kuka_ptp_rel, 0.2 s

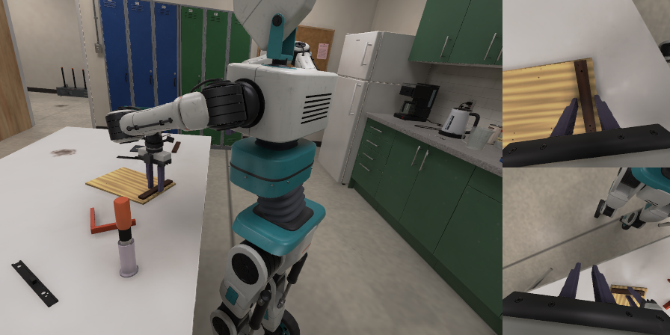R joints 127 43 -126 117 -70 71 -131, 400 -198 253, 1 0 -100, -22 98 0, 27. L joints 70 17 -93 66 75 -75 157, 530 106 24, 0 1 -100, -96 -27 0, 41. Torso joints 405. Base. Camera -340 669 578, 52 -75 -40, -79 -60 11

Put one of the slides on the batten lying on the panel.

L: PTP_REL {A1 1.47, A2 1.03, A3 0.93, A4 2.52, A5 0.50, A6 -2.09, A7 0.97}
